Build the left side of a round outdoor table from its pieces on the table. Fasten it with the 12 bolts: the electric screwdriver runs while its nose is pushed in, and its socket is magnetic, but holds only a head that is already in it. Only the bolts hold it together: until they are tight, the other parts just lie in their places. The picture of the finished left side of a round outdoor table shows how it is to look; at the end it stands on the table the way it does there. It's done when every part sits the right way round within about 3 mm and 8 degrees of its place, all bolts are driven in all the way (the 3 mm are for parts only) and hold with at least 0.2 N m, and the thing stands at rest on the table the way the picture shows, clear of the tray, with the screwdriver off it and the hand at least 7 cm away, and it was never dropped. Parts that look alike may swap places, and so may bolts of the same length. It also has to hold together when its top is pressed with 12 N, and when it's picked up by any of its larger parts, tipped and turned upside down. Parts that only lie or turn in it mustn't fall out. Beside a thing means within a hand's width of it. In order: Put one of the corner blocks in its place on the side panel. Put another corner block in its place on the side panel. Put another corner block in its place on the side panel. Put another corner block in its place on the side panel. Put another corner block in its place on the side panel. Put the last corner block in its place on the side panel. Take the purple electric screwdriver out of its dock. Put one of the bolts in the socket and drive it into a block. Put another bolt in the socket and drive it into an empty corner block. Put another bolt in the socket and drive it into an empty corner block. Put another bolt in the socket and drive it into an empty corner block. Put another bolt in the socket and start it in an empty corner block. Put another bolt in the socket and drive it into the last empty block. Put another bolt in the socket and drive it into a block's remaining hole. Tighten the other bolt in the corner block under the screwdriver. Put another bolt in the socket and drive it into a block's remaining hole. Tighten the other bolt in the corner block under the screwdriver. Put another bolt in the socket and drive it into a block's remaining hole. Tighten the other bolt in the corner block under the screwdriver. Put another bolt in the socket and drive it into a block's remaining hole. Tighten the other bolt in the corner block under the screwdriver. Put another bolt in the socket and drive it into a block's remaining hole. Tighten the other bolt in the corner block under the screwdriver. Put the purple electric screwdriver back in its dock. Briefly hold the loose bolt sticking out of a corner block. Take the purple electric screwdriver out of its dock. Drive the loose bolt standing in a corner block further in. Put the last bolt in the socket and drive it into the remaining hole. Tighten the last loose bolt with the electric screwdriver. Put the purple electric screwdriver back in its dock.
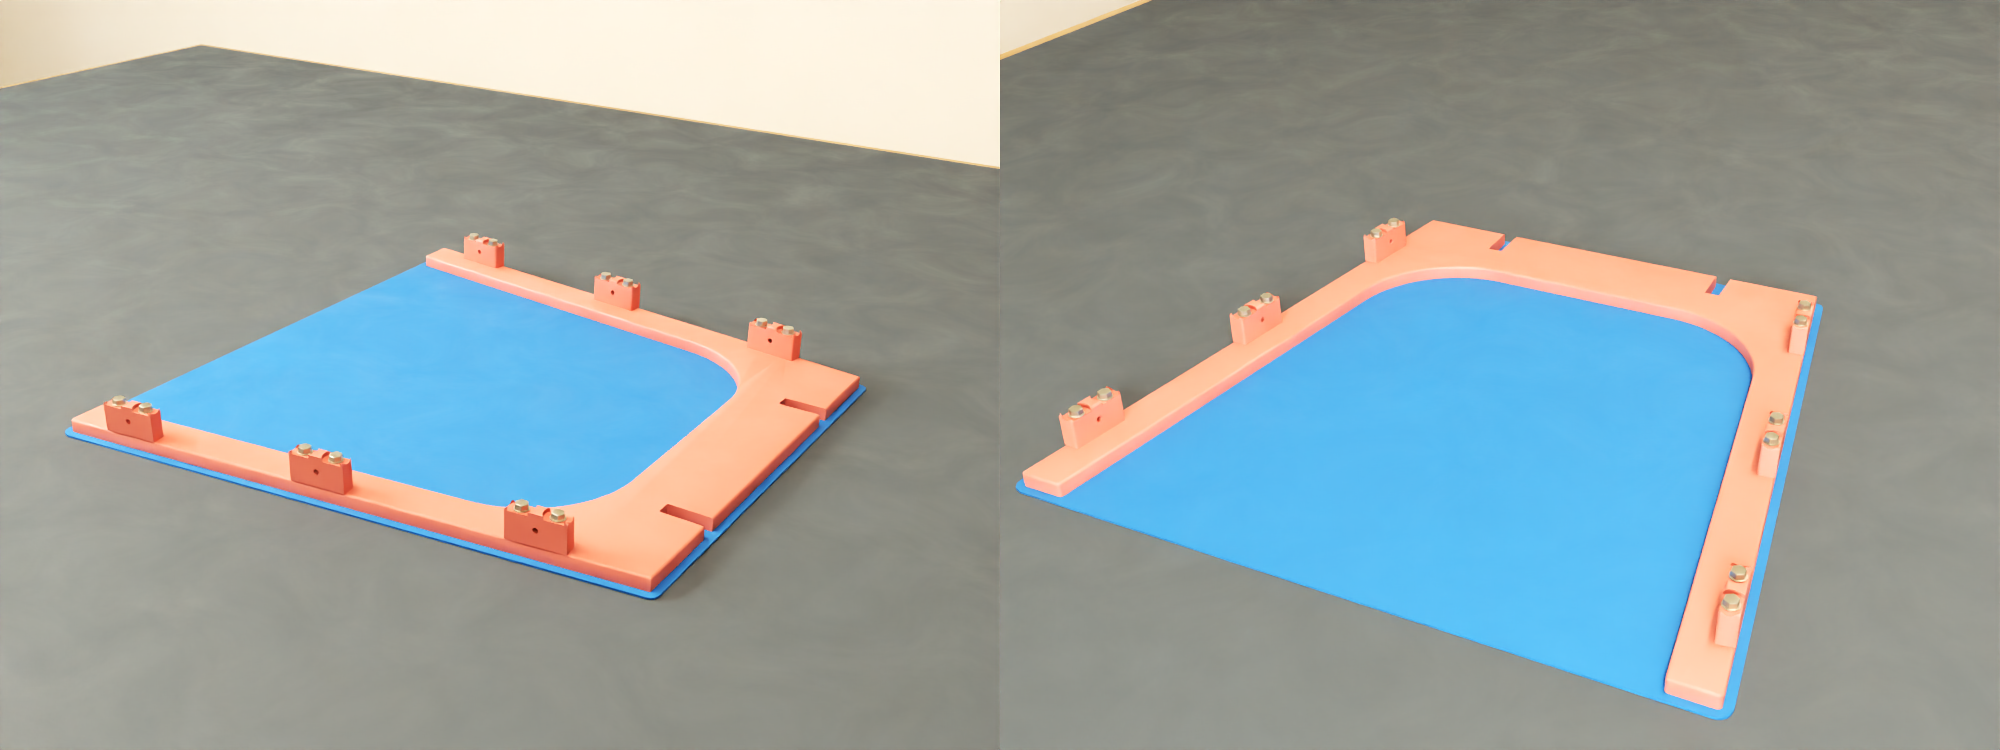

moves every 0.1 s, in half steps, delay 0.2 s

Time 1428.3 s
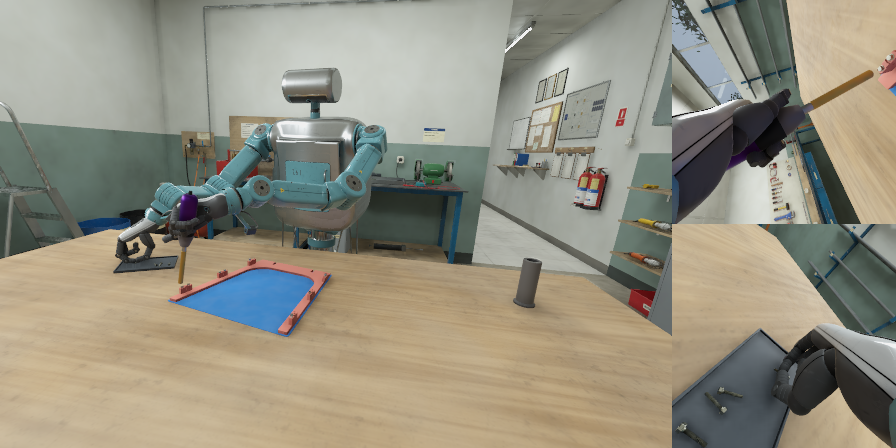C513 R355588459502600492409499458000t518539606i519552608m507545563e386544546 L419547395485544412598517492000t566404579i521470575m505473562e509529476

Rt500497500i499504500m500500501
Rt500499500i499504500m500499504
hold
Rt500501500m500499504
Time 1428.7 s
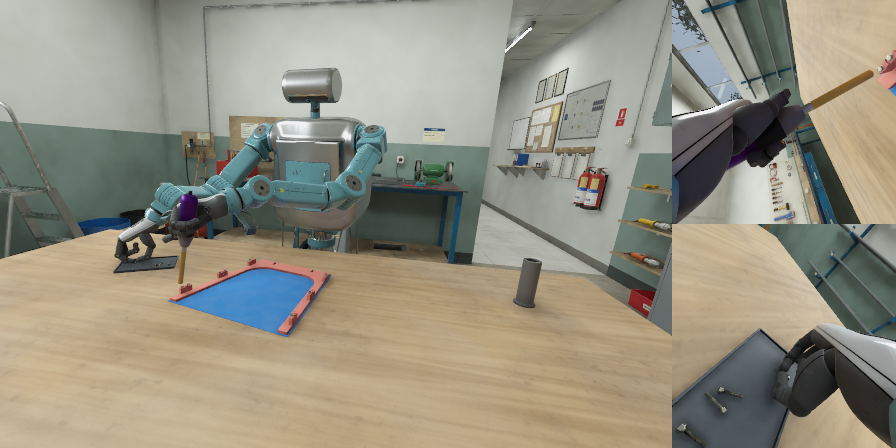C513 R355588459502600492409499458000t518536606i519555608m507545563e386544546 L419547395485544412598517492000t566404579i521470575m505473562e509529476

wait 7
R502502499
R502504499
R500506500
hold
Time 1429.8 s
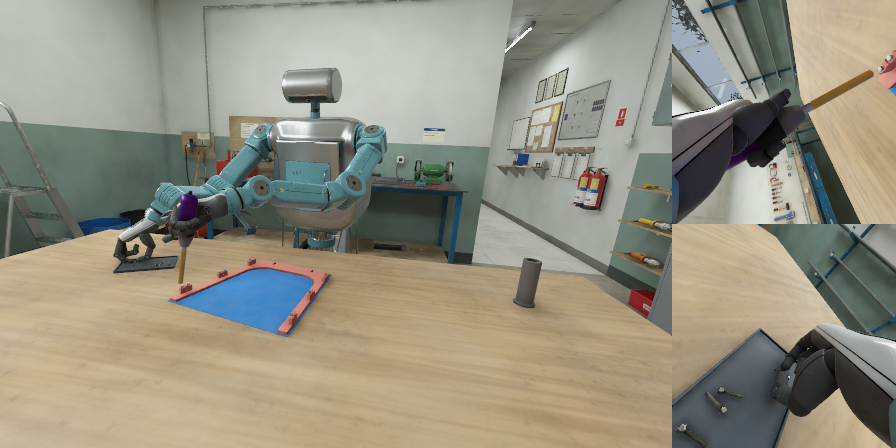C513 R355588459502600492409499458000t518537606i518557608m507544568e386544546 L419547395485544412598517492000t566404579i521470575m505473562e509529476

R501500502
hold
R500500500
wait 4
Rt500504500i501496500m499500507
R501502502i501495500
Rt500504500
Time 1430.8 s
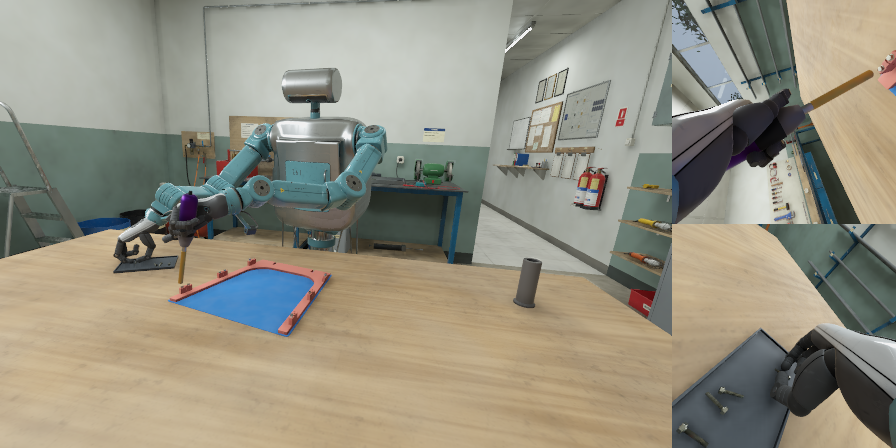C513 R355588459502600492409499458000t518537606i518557608m507544568e386544546 L419547395485544412598517492000t566404579i521470575m505473562e509529476

R500498500t500501500
R500500500t500500499i500499499m500500499
R500508500t500502498i500497498m500500497
Ri500498498
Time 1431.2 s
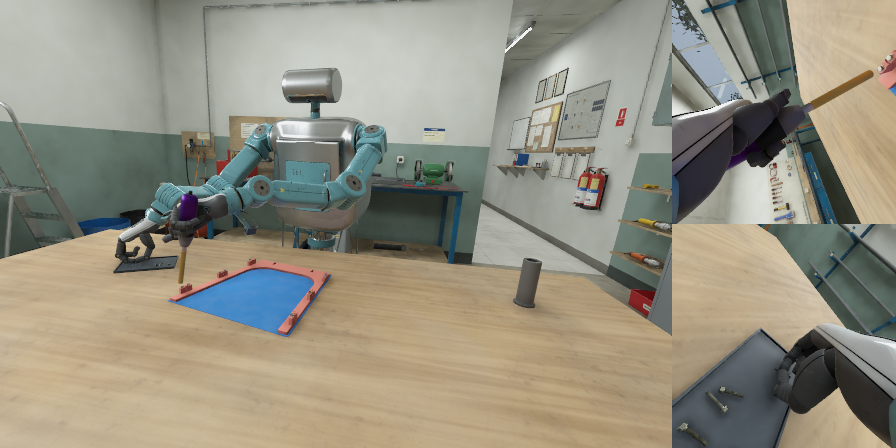C513 R355588459502600492409499458000t518541606i519554608m506544574e386544546 L419547395485544412598517492000t566404579i521470575m505473562e509529476

R501504502t500503499i500497499m500500497
Rm500500497
Rm500500497
Rt501503499m500500497
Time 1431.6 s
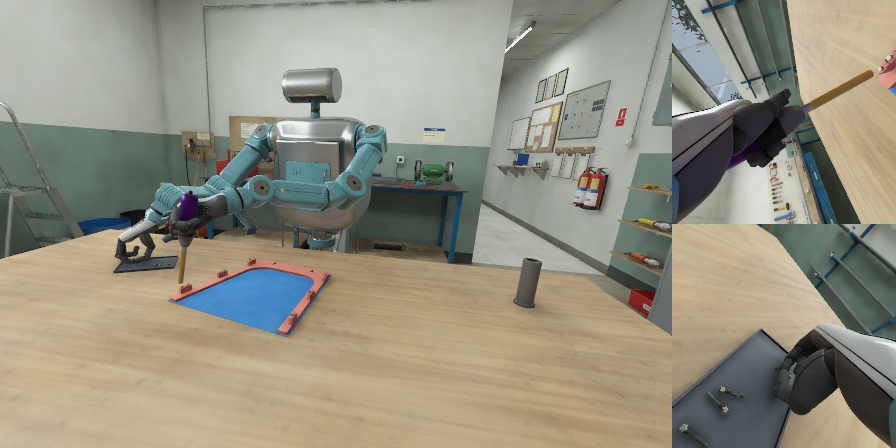C513 R355588459502600492409499458000t517540605i519553607m506544571e387544546 L419547395485544412598517492000t566404579i521470575m505473562e509529476

hold
hold
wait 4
Re532516494
hold
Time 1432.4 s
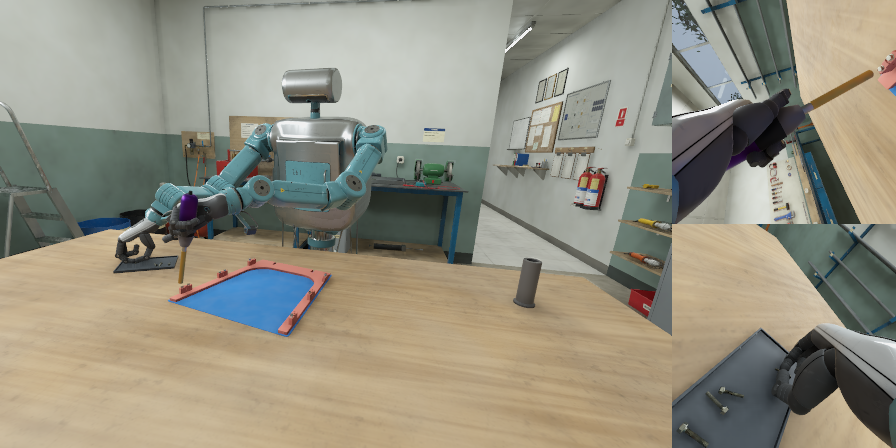C513 R355588459502600492409499458000t518540606i519553607m506544567e387544546 L419547395485544412598517492000t566404579i521470575m505473562e509529476

R501502502
R500500500
R500498500t500503499
R500494500
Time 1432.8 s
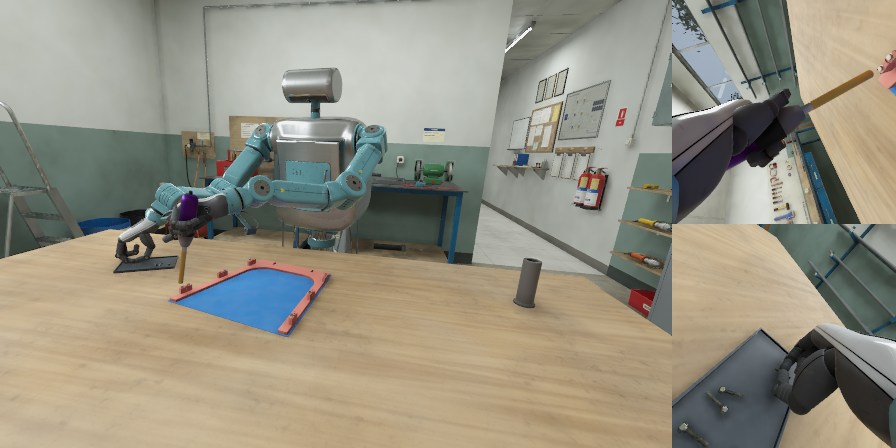C513 R355588459502600492409499458000t518540606i519553607m506544567e391546545 L419547395485544412598517492000t566404579i521470575m505473562e509529476

R500488500
R498484501t501504498i501496498m500500499
R499486498m500500498
R500490500t500505497i501495497m500501497
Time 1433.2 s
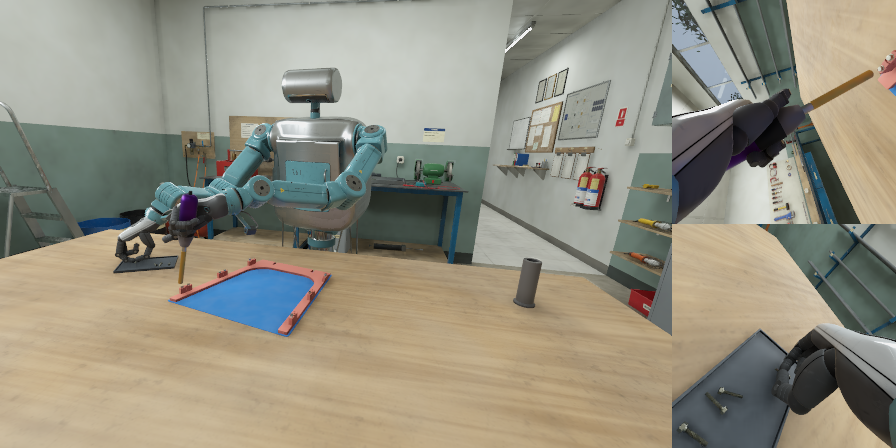C513 R355587459502600492409499458000t518540606i519553608m506544567e390545545 L419547395485544412598517492000t566404579i521470575m505473562e509529476

hold
Rm500501498
R500500500
Rm500500499
